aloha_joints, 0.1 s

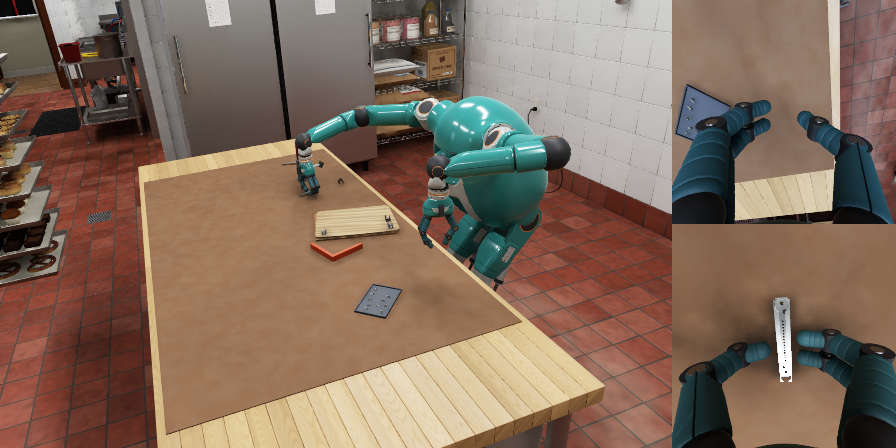R joints 78 75 -57 73 87 -81 -88, 567 -439 764, 0 0 -100, -25 97 0, 25, tips 0 -22 129, 12 21 130, -12 20 130. L joints 71 107 -46 118 -77 82 -161, 410 399 893, 0 0 -100, -96 27 0, 29, tips 0 24 145, 12 -22 146, -12 -23 146. Torso joints 390. Base. Camera 1119 1621 1669, -27 -85 -45, -94 34 -7
[1.241, 1.871, -0.799, 2.062, -1.344, 1.423, -2.812, 0.23, 0.000, 0.024, 0.145, 0.012, -0.022, 0.146, -0.012, -0.023, 0.146, 1.366, 1.314, -1.001, 1.281, 1.526, -1.409, -1.543, 0.20, 0.000, -0.022, 0.129, 0.012, 0.021, 0.130, -0.012, 0.020, 0.130, 0.390, 0.000, 0.000, 0.000]

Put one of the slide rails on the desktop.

[1.241, 1.870, -0.799, 2.060, -1.341, 1.423, -2.813, 0.23, 0.000, 0.024, 0.145, 0.012, -0.023, 0.146, -0.012, -0.023, 0.146, 1.364, 1.312, -1.001, 1.279, 1.525, -1.407, -1.543, 0.20, 0.000, -0.022, 0.130, 0.012, 0.021, 0.130, -0.012, 0.021, 0.130, 0.390, 0.000, 0.000, 0.000]
